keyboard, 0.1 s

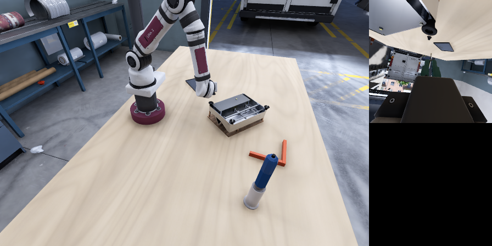R 118 456 783, 20 46 87, -98 14 14, 6. Camera 591, 0 66 75, 100 0 0

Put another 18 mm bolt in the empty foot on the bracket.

> d1 r4 s12 i3 e2 j1 x1
